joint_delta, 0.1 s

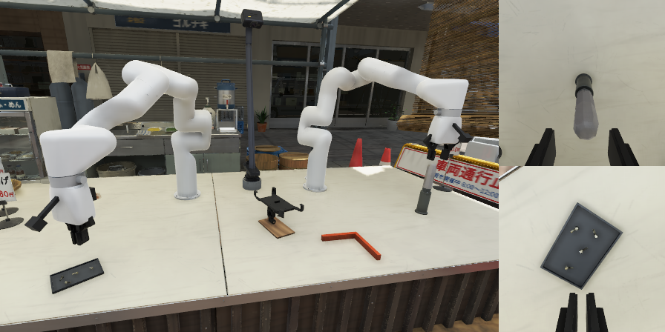R joints 10 29 -42 108 24 53 -16, 542 -585 109, 0 0 -100, -47 -89 0, 8. L joints 56 -10 -96 109 -11 70 -42, 401 674 262, 0 0 -100, -9 -100 0, 50. Camera 1206 -245 491, -94 18 -29, 18 98 2

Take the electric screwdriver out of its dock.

R500500500500500500500501 L496502503502502499498500
